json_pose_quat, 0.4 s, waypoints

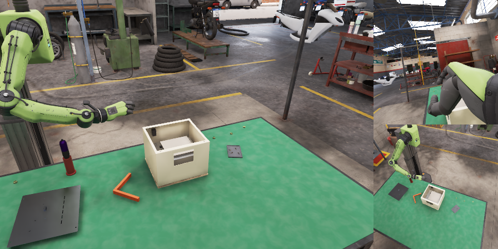R 481 -344 294, 56 66 -49, 80 -30 52, 19, tips 17 23 106, 17 70 108, 6 44 75, -10 40 66. Base. Camera 445 -1493 846, 24 84 -49, 96 -27 1
{"arm": {"position": [0.481, -0.344, 0.294], "rotation": [0.059, -0.632, -0.589, -0.501], "gripper": 0.019, "thumb": [0.017, 0.023, 0.106], "index": [0.017, 0.070, 0.108], "middle": [0.006, 0.044, 0.075], "ring": [-0.010, 0.040, 0.066]}, "base": [0.000, 0.000, 0.000]}

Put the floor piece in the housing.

{"arm": {"position": [0.401, -0.417, 0.194], "rotation": [0.019, -0.668, -0.641, -0.378], "thumb": [0.017, 0.024, 0.106], "index": [0.017, 0.071, 0.108]}}
